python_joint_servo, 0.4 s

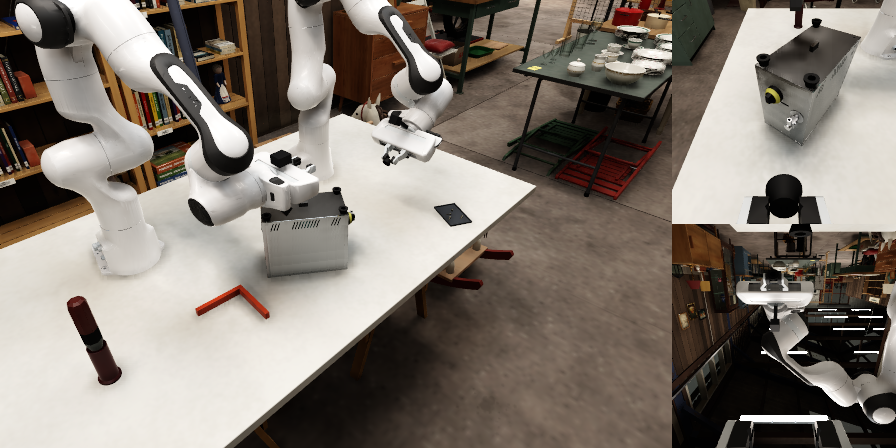R joints -3 -5 20 147 105 81 36, 450 -43 332, 0 100 1, -100 0 0, 38. L joints -25 -5 16 146 64 72 41, 475 272 244, 0 -85 -52, -100 0 0, 18. Camera 1175 -675 847, -57 58 -58, 72 70 0
right.servo_j([-0.047, -0.090, 0.357, 2.572, 1.839, 1.410, 0.637])
right.gripper.move(0.038)
left.servo_j([-0.440, -0.088, 0.287, 2.545, 1.115, 1.252, 0.711])
left.gripper.move(0.018)

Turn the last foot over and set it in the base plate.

right.servo_j([-0.047, -0.090, 0.357, 2.572, 1.837, 1.410, 0.637])
left.servo_j([-0.332, -0.126, 0.351, 2.582, 1.387, 1.321, 0.702])
left.gripper.move(0.015)
